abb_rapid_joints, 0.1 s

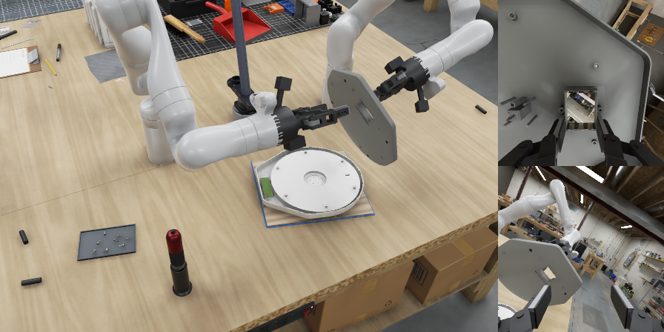R joints -15 39 -16 93 -81 85 160, 554 -66 1170, 0 100 0, 87 0 50, 80. L joints -33 33 -34 106 -59 69 4, 474 111 1096, 0 -95 -32, 56 -27 79, 42. Camera 1199 -571 1741, -67 32 -67, 44 90 0
T_ROB_R: MoveAbsJ [-15.4,39.3,-16.2,92.9,-80.6,85.2,160.5], vmax, fine, tool0;
T_ROB_R: g_MoveTo 80.4;
T_ROB_L: MoveAbsJ [-33.4,32.7,-33.8,105.7,-59.5,68.9,4.1], vmax, fine, tool0;
T_ROB_L: g_MoveTo 42.2;

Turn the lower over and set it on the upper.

T_ROB_R: MoveAbsJ [-15.3,39.3,-16.1,92.9,-80.6,85.0,160.5], vmax, fine, tool0;
T_ROB_L: MoveAbsJ [-31.4,34.6,-35.2,105.9,-65.4,68.7,-0.8], vmax, fine, tool0;
T_ROB_L: g_MoveTo 30.4;
